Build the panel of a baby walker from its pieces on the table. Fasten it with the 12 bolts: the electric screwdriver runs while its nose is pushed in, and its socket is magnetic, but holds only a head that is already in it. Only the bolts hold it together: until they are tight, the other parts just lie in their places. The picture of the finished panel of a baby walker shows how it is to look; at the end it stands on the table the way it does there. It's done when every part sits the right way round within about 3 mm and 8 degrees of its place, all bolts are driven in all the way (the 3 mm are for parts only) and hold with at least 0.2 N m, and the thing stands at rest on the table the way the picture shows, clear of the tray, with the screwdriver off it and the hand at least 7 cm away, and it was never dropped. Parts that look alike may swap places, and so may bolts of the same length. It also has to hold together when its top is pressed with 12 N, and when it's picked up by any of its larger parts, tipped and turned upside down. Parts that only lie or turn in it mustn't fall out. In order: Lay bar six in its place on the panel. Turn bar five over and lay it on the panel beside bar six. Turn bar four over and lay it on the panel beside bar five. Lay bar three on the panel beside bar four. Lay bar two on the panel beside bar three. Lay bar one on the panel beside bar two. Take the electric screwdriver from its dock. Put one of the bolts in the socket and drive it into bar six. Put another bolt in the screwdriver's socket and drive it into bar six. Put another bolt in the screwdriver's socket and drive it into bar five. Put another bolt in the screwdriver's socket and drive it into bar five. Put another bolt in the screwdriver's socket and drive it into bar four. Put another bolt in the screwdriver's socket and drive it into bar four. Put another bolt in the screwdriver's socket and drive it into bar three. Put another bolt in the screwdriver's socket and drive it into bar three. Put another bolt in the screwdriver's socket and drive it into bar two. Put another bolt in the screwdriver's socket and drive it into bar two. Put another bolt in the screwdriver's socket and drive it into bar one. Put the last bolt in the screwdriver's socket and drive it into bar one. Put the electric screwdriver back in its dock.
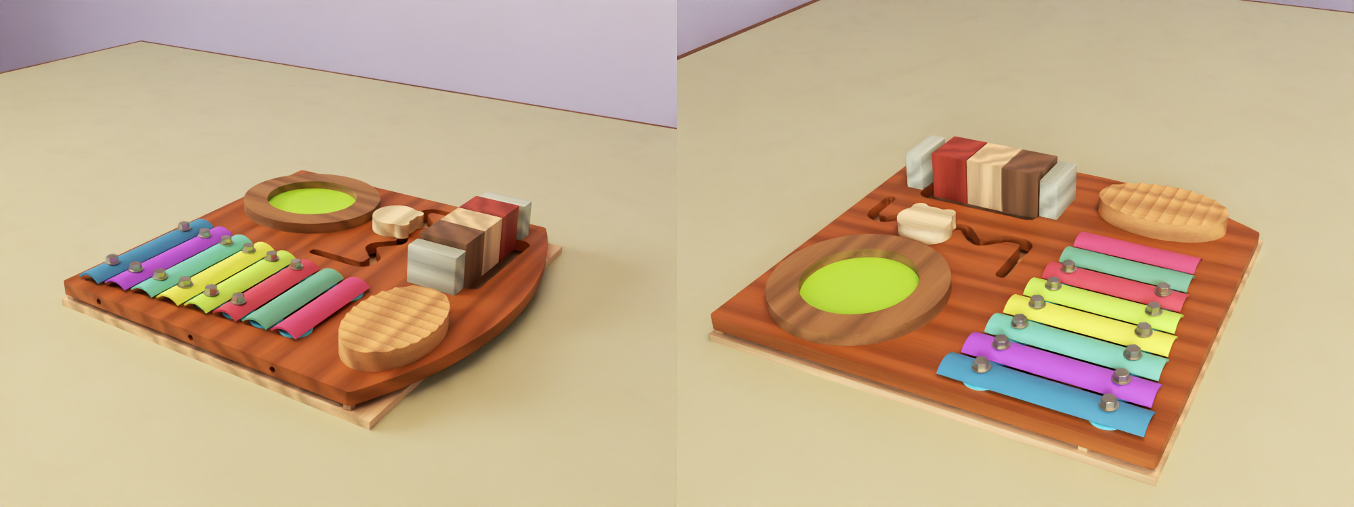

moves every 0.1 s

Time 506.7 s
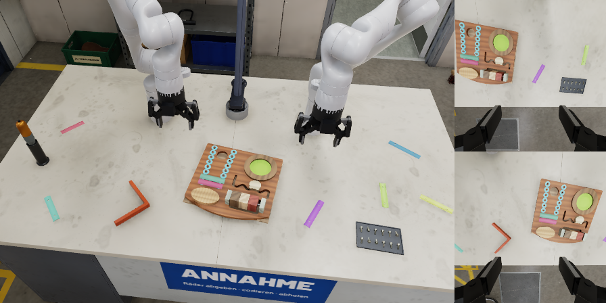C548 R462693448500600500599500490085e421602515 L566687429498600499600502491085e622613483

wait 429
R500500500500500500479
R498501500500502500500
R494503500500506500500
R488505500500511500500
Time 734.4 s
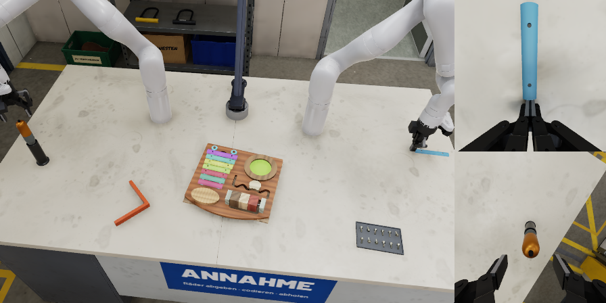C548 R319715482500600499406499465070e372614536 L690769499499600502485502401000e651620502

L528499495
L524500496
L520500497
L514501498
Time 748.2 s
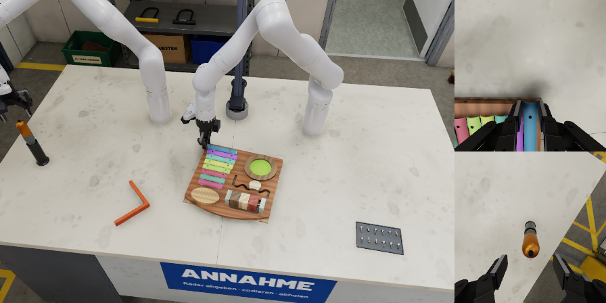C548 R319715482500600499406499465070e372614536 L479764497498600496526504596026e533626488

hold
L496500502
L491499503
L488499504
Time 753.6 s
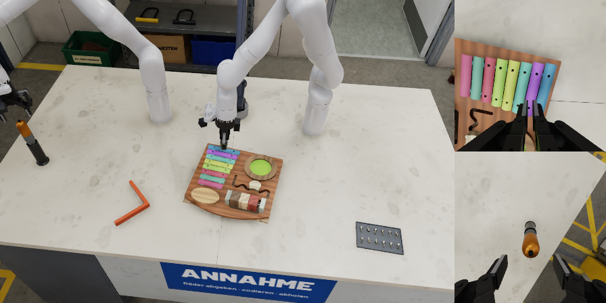C548 R319715482500600499406499465070e372614536 L500753484497600494502506600007e554613489

L544501471500486502500
L543500471499486501500
L543501472499486501500
L543501472499486501500
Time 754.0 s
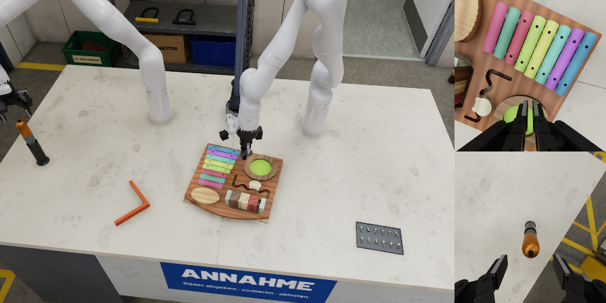C548 R319715482500600499406499465070e372614536 L518753472495600493481506598007e566609488

L544501472499487501500
L544501472499486501500
L544501472500486501500
L544501472500486501500
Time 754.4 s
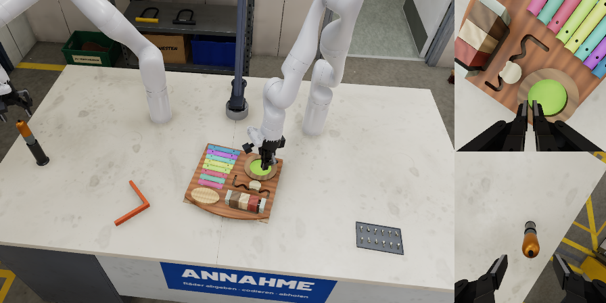C548 R319715482500600499406499465070e372614536 L537754460495599491462507592007e577607487

L544500471499486501500
L543501471499486501500
L544501470499486501500
L544502471499486501500
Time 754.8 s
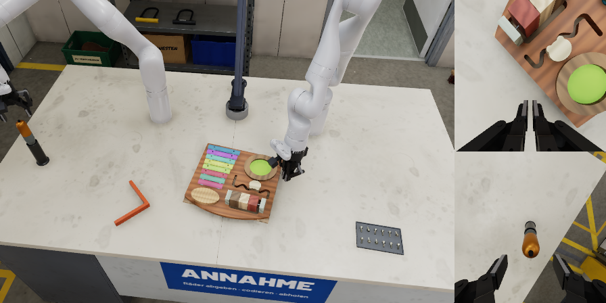C548 R319715482500600499406499465070e372614536 L556754448496599489443507582007e588607485

L543501471499486502500
L543501471499487502500
L544501472499486501500
L544501472499486501500
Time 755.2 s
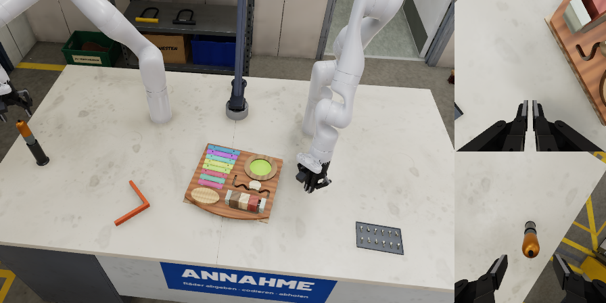C548 R319715482500600499406499465070e372614536 L575755436496599487428506569007e599609482

L544502472499486501500
L544502472499486501500
L544501472499486501500
L544501471499486501500
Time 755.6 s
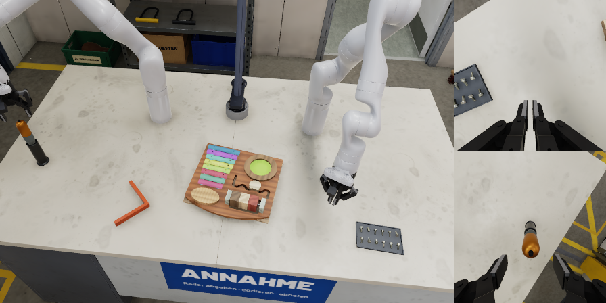C548 R319715482500600499406499465070e372614536 L594755424497599485415505553007e609612479

L543501471499486501500
L543501472499486501500
L544501472499487501500
L544502472500487501500
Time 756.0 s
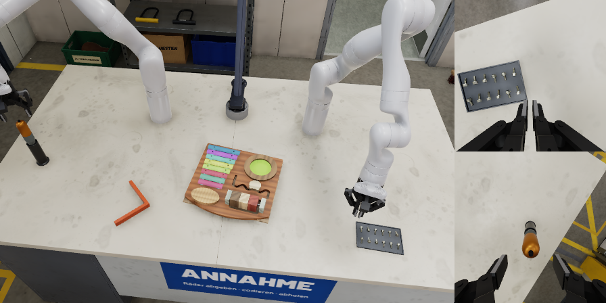C548 R319715482500600499406499465070e372614536 L612756412498599483406504534007e618616475

L544501471499486502500
L542501472499486502500
L540501474499487501500
L531501479499490500500
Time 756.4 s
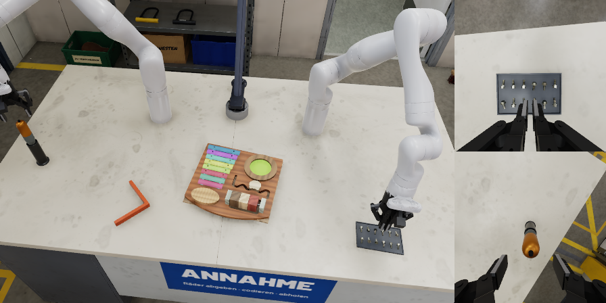C548 R319715482500600499406499465070e372614536 L630756401499598482401502515007e626623471

L521500485499493500500e511509495
L511501491
L505501497500499500500
hold
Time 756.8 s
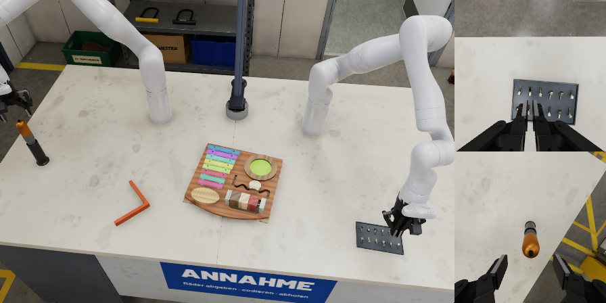C548 R319715482500600499406499465070e372614536 L637756397500598482400502509007e630626469

hold
L500499500
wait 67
R500500500500500500480
R500503499 L500502498
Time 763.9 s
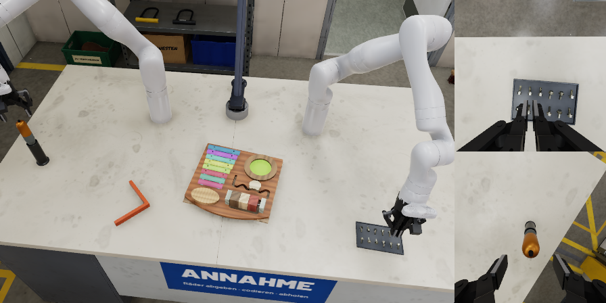C548 R319715482500600499406499465070e372614536 L637756397500598482400502509007e630625469

R500509499 L499506495
R500519499 L499512490
R500528499 L499517486
R501530498 L499519487
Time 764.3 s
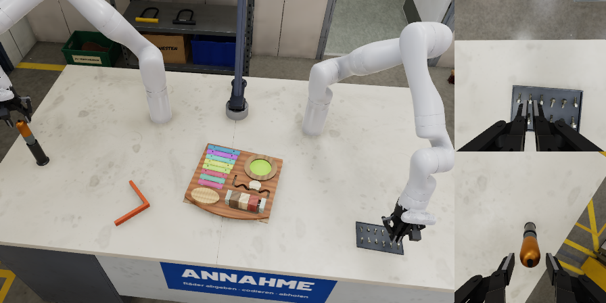C548 R319721482500600499406499465050e370615535 L636760393500598482400502509007e630629465

R501526498 L498517491
R500518498 L499513495
R500514499500500500460 L500510498
R500507500499500500460 L501507500
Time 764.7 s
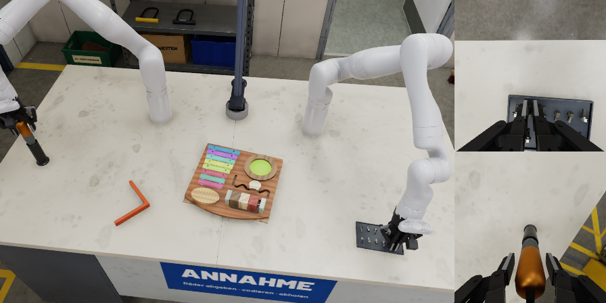C548 R319731481500600500406500465050e367617533 L636767390500598482400502509007e631634460

R500503500500500500460 L500505501499499500493
R500496501500500500461 L500504501
R500491500 L500502500500500500500
R500481500 L500498500
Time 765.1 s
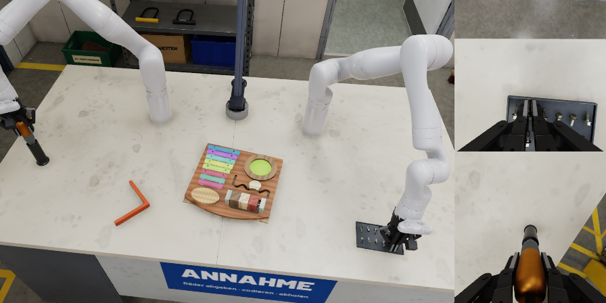C548 R319731481500600499406500465034e367617533 L636768390500598481400502508004e631634460

R500471499 L500493500
R500461500 L500483499
R500454500e512492506 L501475499
R499450500 L501475499
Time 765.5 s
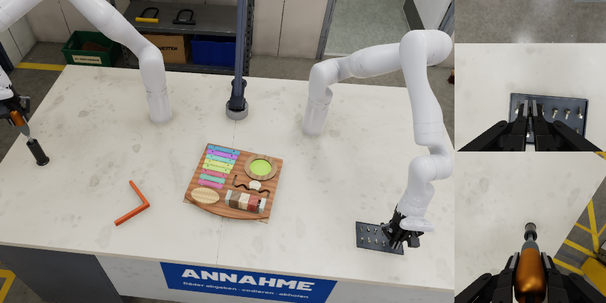C548 R319716481500600499406499465034e372614535 L636762390500598481400502508004e630631463

R499451499 L500481500
R500461500 L499488500
R500474499
R500487500
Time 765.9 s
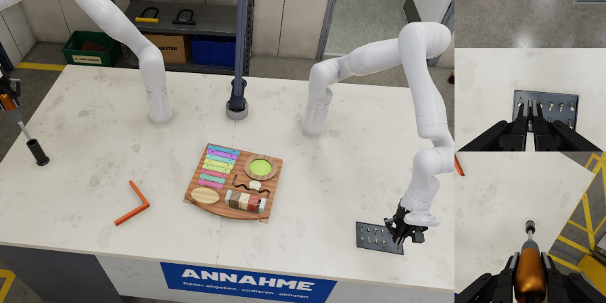C548 R319700481500600499406500465034e375612535 L636756390500598482400502508004e629628465

hold
R500498500
hold
hold
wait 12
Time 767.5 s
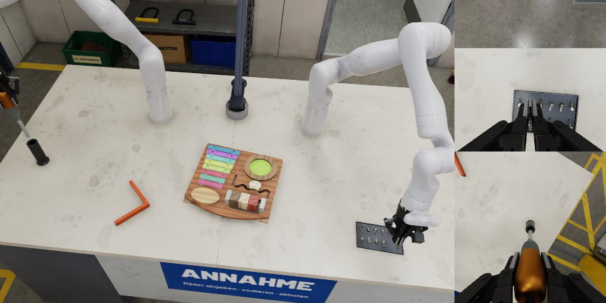C548 R319699481500600499406500465034e375612535 L636756390500598482400502508004e629628465

R503499498 L499500503501500500500
R509499495 L495499507502499501500
R519498489500499500500 L489499514505497502500
R531497484500498500500 L481499523508496502500
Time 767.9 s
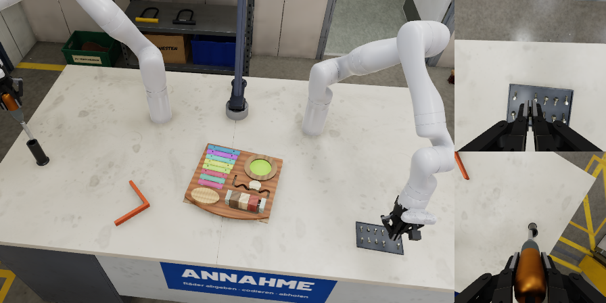C548 R323699479500600499406500465034e377611535 L634756393499599485400500506004e628627466

R541497480501497500500 L475499532511495503500
R547498479501497500500 L471499539513494503500
R549498480501497500500 L470499542514493504500
R550497482500497500500e522491500 L468499541515493504500
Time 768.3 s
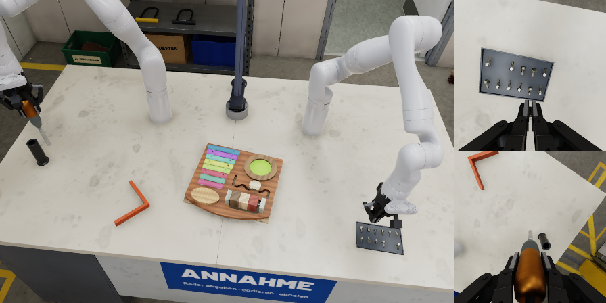C548 R344698470500600500408500460034e386606533 L621756411494600504400494496004e622624466

R552497482500497500500 L468498541515493505500
R552498483500497500500 L468498541515493505500
R552499485501497500500 L469498541515493504500
R552499488500497500500 L468499541515493504500
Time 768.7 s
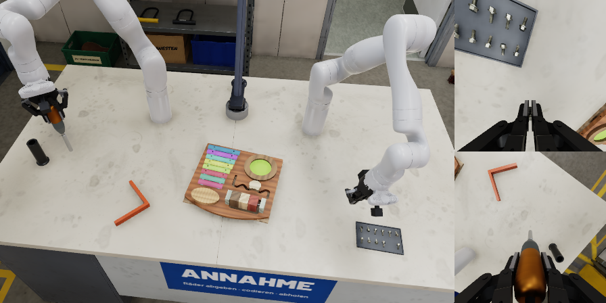C548 R366698463499600501410500456034e396603532 L607755428487596524402490484004e617623466

R554499489500497500500 L467499541515493504500
R554498490500497500500 L468499541515492505500
R554498491 L468499542515493505500
R553498493500498500500 L469499542514493505500
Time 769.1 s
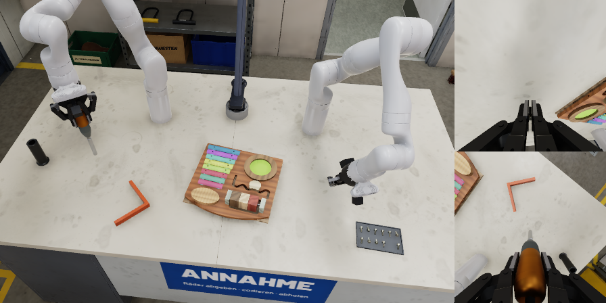C548 R389698459499600501412500453034e404601532 L594755445477588541405489471004e615624464

R554498495500497500500 L468499541514493505500
R553497496500497500500e511498501 L468499541515493505500
R554497498500497500500 L468499541515493504500
R554498499500497500500 L468498541514493504500
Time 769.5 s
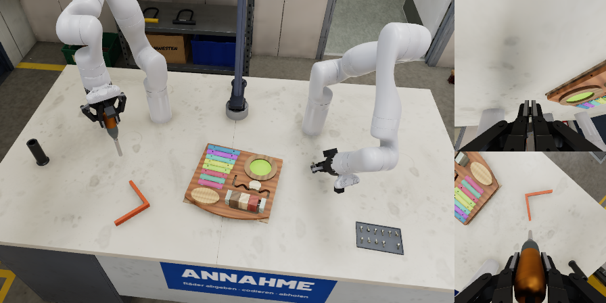C548 R412697458498600501414499450034e410600532 L580755462467576556409491459004e614626461

R555499501500497500500 L468498541514493505500
R554500503 L468498541514492505500
R554499504500498500500 L468498541514492504500
R554498505500497499500 L468497541514493504500
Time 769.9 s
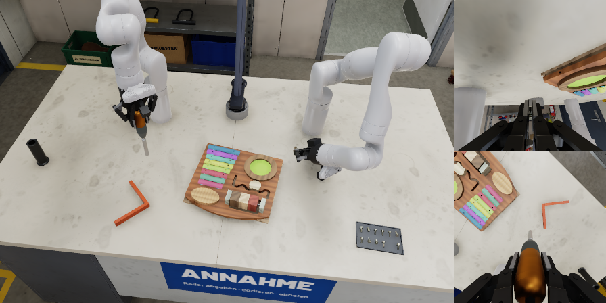C548 R435697459498600501415499447034e414599531 L566754480456561566415495448004e614631456

R554498507500497499500 L469497541514493505500
R553499509500497500500 L469498541514492505500e510523483
R553498510499497500500 L470498538512493504500
R552498511e505502486 L472498535510495503500
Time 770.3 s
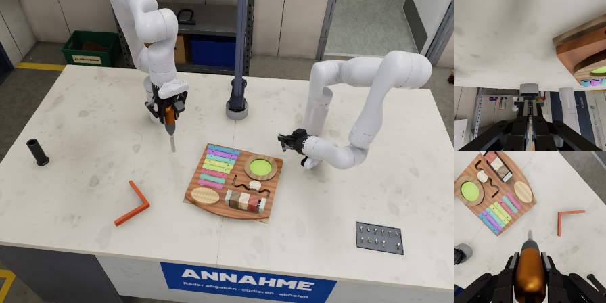C548 R458697464498600500418499443034e417600526 L553753497446545571420501440004e616640449

R552499512499498499500 L478498528506496502500
R552500515500497499500 L485499519
R552499517500497500500 L492500509
R551498518500497500500 L497500503
